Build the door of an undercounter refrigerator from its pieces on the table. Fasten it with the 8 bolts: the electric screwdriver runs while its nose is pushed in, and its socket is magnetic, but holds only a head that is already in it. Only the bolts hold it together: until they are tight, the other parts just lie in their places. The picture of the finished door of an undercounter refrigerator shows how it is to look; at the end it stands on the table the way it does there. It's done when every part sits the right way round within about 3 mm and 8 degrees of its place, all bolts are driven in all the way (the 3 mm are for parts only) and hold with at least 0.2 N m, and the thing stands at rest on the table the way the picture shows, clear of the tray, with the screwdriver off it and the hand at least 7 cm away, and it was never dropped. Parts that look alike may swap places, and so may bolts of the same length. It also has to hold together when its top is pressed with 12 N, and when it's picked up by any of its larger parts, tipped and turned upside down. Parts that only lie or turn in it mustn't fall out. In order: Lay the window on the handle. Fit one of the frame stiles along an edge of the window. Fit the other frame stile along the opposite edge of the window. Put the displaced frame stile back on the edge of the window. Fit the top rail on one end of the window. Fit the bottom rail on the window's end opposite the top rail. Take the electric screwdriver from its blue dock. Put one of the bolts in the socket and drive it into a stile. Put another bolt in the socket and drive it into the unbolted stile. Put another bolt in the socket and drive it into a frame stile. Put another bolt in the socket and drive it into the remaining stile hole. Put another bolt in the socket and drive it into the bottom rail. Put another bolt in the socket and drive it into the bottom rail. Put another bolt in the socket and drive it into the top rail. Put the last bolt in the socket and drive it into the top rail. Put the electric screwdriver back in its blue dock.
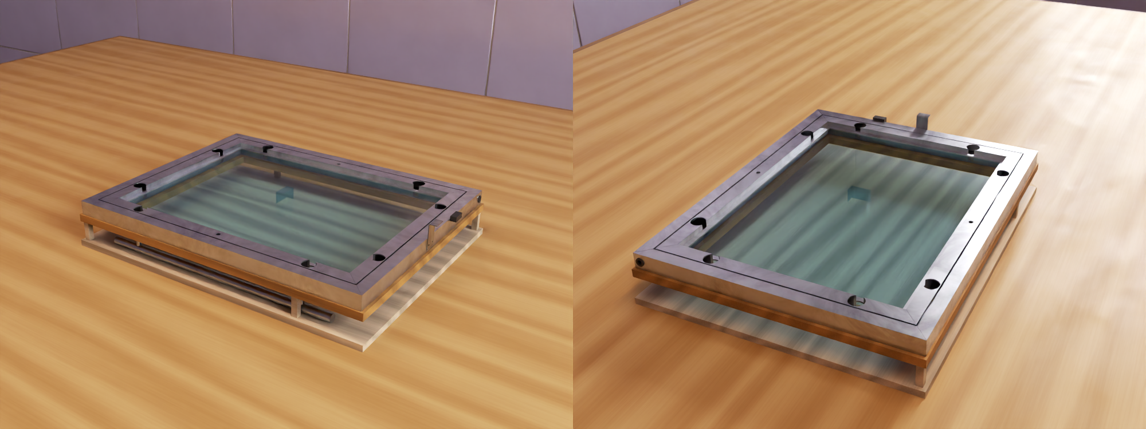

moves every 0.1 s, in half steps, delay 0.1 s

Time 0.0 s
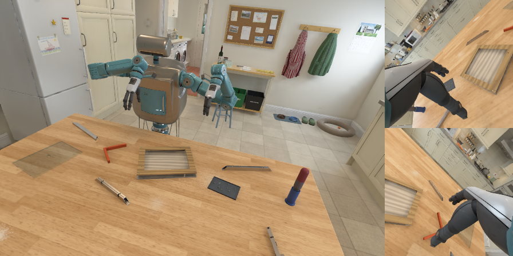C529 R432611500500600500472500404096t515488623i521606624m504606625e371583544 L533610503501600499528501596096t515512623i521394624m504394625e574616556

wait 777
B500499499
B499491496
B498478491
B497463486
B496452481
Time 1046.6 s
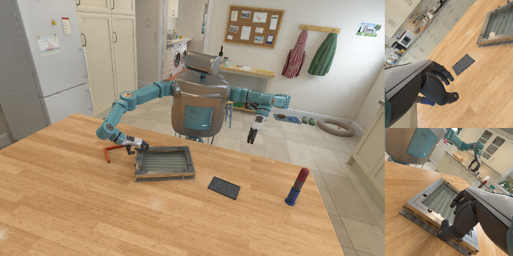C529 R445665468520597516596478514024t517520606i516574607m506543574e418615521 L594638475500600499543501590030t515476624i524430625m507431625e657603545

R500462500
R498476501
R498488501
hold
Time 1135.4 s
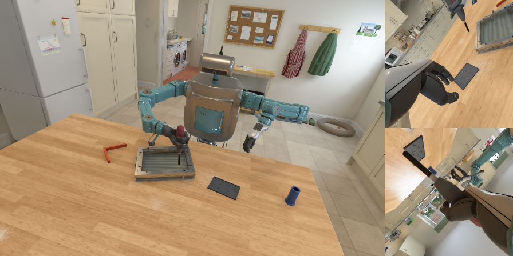C529 R503621425541500409591502541000t535562604i520535571m505534571e445613527 L586638453500600499566501575030t515476624i524430625m507431625e664603504

hold
hold
hold
hold
hold
hold
hold
hold
hold
hold
hold
hold
hold
hold
hold
hold
hold
Ri501512485
hold
hold
hold
hold
hold
hold
hold
hold
Ri502512485
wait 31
Ri501512485
hold
hold
hold
hold
hold
hold
hold
Ri502512485
hold
hold
hold
hold
hold
hold
hold
hold
hold
hold
hold
hold
Rm501509485
hold
hold
Rm500509485
hold
hold
hold
hold
Rm499509485
hold
hold
hold
hold
hold
hold
hold
hold
hold
hold
hold
hold
hold
Ri501512485m500509484
hold
hold
hold
hold
hold
hold
Ri502512485
hold
hold
hold
Lt500504501i499495501m499504498
Lt500515502i497483502m499517487
Lt501525501i496475501m499526467
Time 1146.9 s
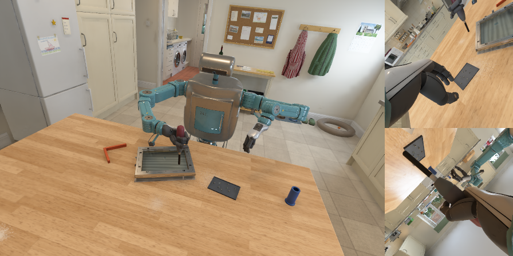C529 R503621425541500409591502541000t535562604i520535571m505534571e445613527 L586638453500600499566501575032t515478624i524428626m506433624e664603504

Lt501528499i493471498m500520461
Lt501521498i494482497m501509468
Lt500514498i495489497m501501480
hold
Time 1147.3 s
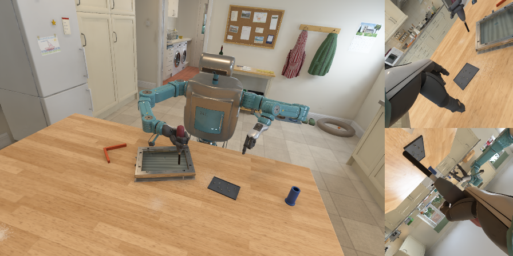C529 R503621425541500409591502541000t535562604i520535571m505534571e445613527 L586638453500600499566501575065t515507624i517398625m506456582e664603504

Lm500500495
Lm500500498
Lt500501500
hold
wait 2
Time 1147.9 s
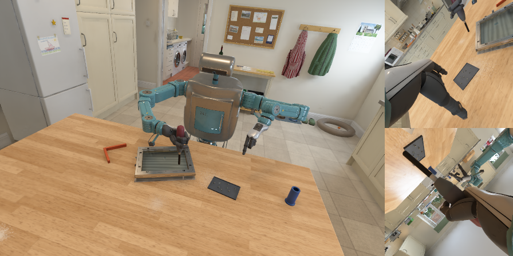C529 R503621425541500409591502541000t535562604i520535571m506534571e445613527 L586638453500600499566501575072t515513623i515395624m506456574e664603504

hold
hold
hold
hold
Rm501509484
hold
hold
hold
Rm500509484
hold
hold
Rm499509484
hold
hold
hold
hold
hold
hold
hold
hold
hold
hold
hold
hold
hold
hold
hold
Rm500509484
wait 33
Ri501512485
hold
hold
hold
hold
Rm501508484
hold
Ri502512485
hold
hold
Rm500509484
hold
hold
Rm499509484
hold
hold
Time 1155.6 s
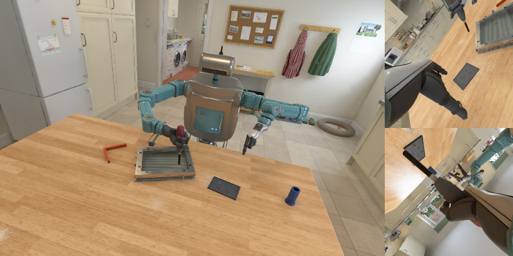C529 R503621425541500409591502541000t535562604i520535571m505534571e445613527 L586638453500600499566501575072t515513623i515395624m506456574e664603504

hold
hold
hold
hold
hold
hold
hold
hold
hold
hold
hold
Rm500509484
hold
hold
hold
hold
hold
hold
hold
hold
hold
hold
Rm500509485
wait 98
Rm499509485
hold
hold
hold
Rm500509485
hold
hold
hold
hold
hold
hold
hold
Rm500509485
hold
hold
hold
hold
hold
hold
hold
Lt500498501i500501500
L499502498500502500500t500492502i500506502
L496508495500506500500t500487501i500511501
L491516488500514500500t500489501i500515499
L486524479500522500500t500491498i500512496
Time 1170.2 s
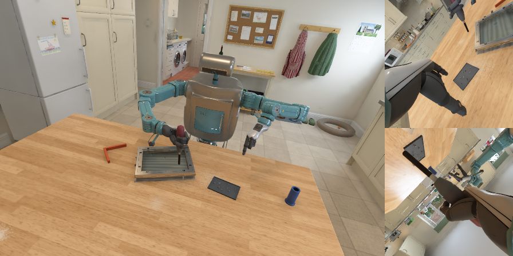C529 R503621425541500409591502541000t535562604i520535571m505534571e445613527 L585639453500600499568501573058t515503625i515404626m506456574e664604503

L480534475500530500500t500491493i500510489
L477542470500534500500t500489486i501511484
L473544467500536500500t500489484i501511487
L473542467498538501500t500490488i501510493
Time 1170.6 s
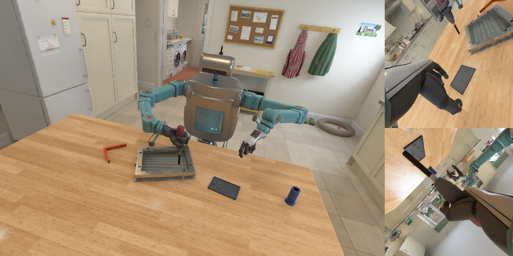C529 R503621425541500409591502541000t535562604i520535571m505534571e445612527 L581647447500600500583500556036t516489616i516421612m506456574e659607498

L475540466498538501500t501488494i501510498
L476540468498538501500t501490498i501511500
L476542468500538500500t502489499i502512500
L475544466500538500500i501505500
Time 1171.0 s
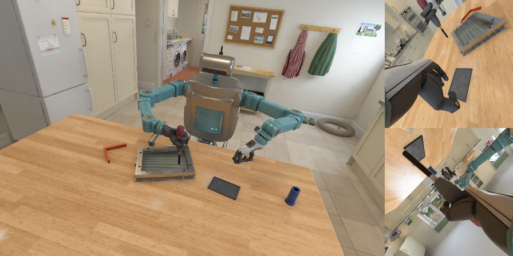C529 R503621425541500409591502541000t535562604i520535571m505534571e445612527 L576655440500600500595500531017t516477607i517433608m506456574e650611491

L475546466498538501500t501495499i501505499
L475546466498538501500t500495500
L474546465500538500500t499505500i500503499e426518467
L474546465499538498500t500500499i501506498m500500498
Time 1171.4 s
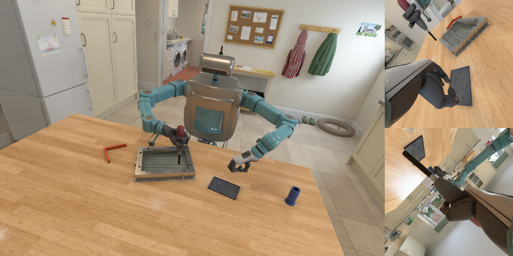C529 R503621425541500409591502541000t535562604i520535571m505534571e445613527 L571665432499600500600501503006t518469606i518439608m506456574e636617483

L476544468497534499500t500496497i501509496m500500497
L480544475498528501500t501491496i502509495m500500497
L486540484498518501500i501505497m500500497
L490536491499510498500t500500502i498493503m500500502
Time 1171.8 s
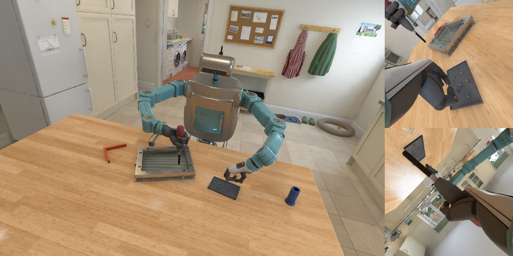C529 R503621425541500409591502541000t535562604i520535571m505534571e445613527 L566675426499600501598501480000t518465603i520448603m506456571e620621479

L496528495499506498500i498491505m500500502
L499518498
L502510499m500500502
hold
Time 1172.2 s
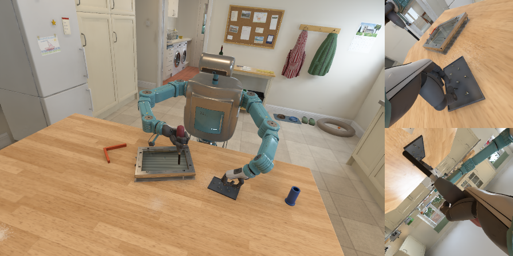C529 R503621425541500409591502541000t535562604i520535571m505534571e445613527 L565680425500600501597500476003t518466606i518440608m506456573e616623479

L500500500
Rm501509485
L500500500
hold
Rm500509485
hold
hold
hold
hold
hold
Rm499509485
hold
hold
hold
hold
hold
hold
Rm500509485
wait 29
Rm501509485
hold
hold
Ri501512486m500509485
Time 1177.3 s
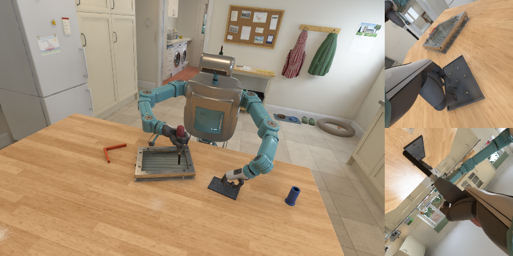C529 R503621425541500409591502541000t535562604i519535572m505534571e445613527 L565680425500600500597500476004t518467606i518439608m506457574e616623479

hold
hold
hold
hold
hold
hold
Rm499509485
hold
Ri502512485
hold
hold
hold
hold
Rm500509485
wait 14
Rm501509485
hold
hold
hold
hold
Rm500509485
hold
Rm499509485
hold
hold
hold
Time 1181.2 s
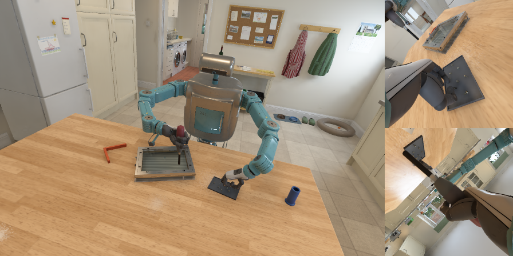C529 R503621425541500409591502541000t536562604i520535571m505534571e445613527 L565680425500600500597500476004t518467606i518439608m506457574e616623479

hold
hold
hold
hold
hold
hold
hold
hold
hold
hold
hold
hold
hold
hold
Ri502512484
hold
Rm500509486
hold
hold
hold
hold
hold
hold
Rm500509485
hold
hold
hold
hold
hold
hold
hold
hold
hold
Ri501512485
hold
hold
hold
Ri502512485
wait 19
Rm500509486
hold
hold
hold
Ri503512485
hold
hold
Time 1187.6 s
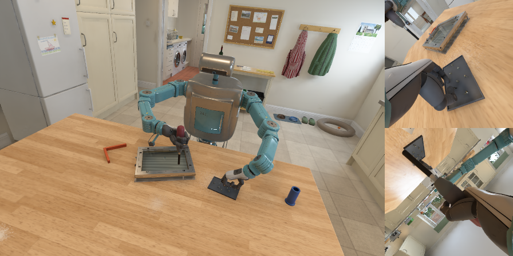C529 R503621425541500409591502541000t536562603i520535571m506534571e445613527 L565680425500600500597500476004t518467606i518439608m506457574e616623479

Ri502512485
hold
hold
hold
hold
hold
hold
hold
hold
hold
hold
Ri501512485
hold
hold
hold
hold
hold
Ri502512485
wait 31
Ri503512485
hold
hold
hold
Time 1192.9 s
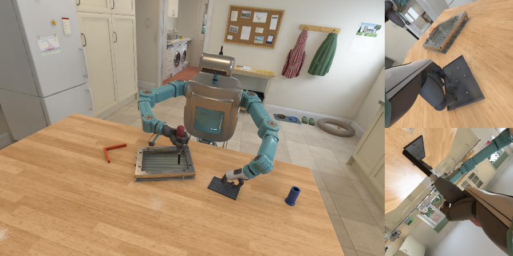C529 R503621425541500409591502541000t536562603i520535571m506534571e445613527 L565680425500600500597500476004t518467606i518439608m506457574e616623479

Ri502512485
hold
hold
hold
Rm499510486
hold
hold
hold
Ri501512485
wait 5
Rm500509486
hold
Ri502512485
L500502500
L500506500500498500500
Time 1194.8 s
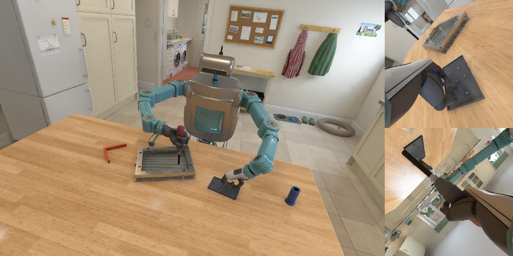C529 R503621425541500409591502541000t535562603i519535571m505534571e445613527 L565680425500600500597500476004t518467606i518439608m506457574e616623479

Rm501510486 L500512500
L500516500498496501500
L498520501498496501500
L500524500500496500500
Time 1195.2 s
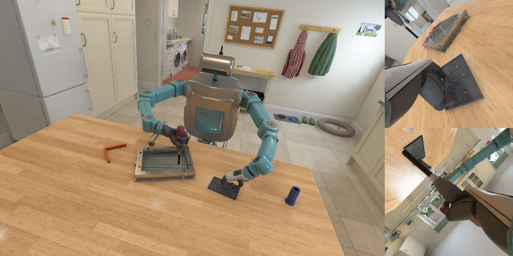C529 R503621425541500409591502541000t535562603i519535571m506534571e445613527 L565684425500600500598500479004t518467606i518439608m506457574e616625479

L498522501
L498516501500498500500
L500510500
Ri502512485m500510486 L502506499
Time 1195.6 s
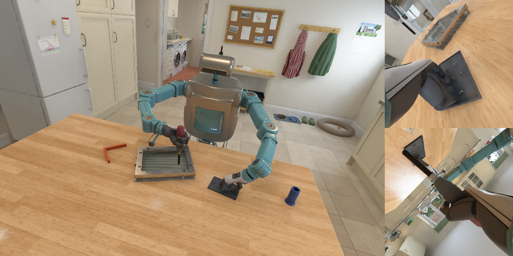C529 R503621425541500409591502541000t535562603i519535571m506534571e445613527 L565687425500600500598500480004t518467606i518439608m506457574e615627480

L500504500
hold
Rm499510487
Lt500495500i500504500
hold
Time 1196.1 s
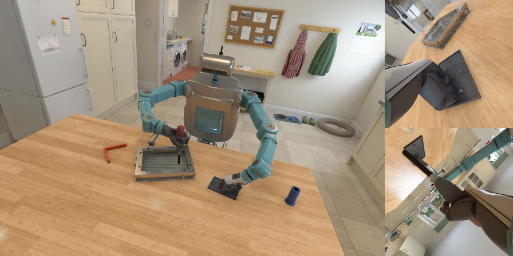C529 R503621425541500409591502541000t535562603i520535571m505534571e445613527 L564688425500600500598500480003t518466606i518440607m506457574e615627480

Li500504500
Rm500509486 Li500504500
Li500504501
Li500504501
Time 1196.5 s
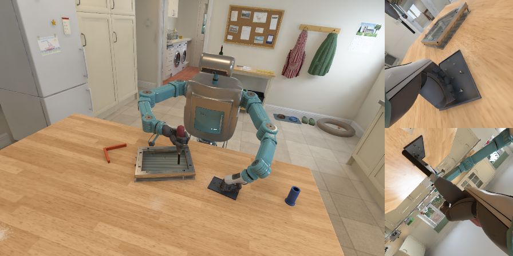C529 R503621425541500409591502541000t535562603i520535571m505534571e445613527 L564688425500600500598500480000t518462606i519445607m506457574e615627480

Lt500497500i500504500
hold
Lt500496500i500502500
Lt500500499i500501499
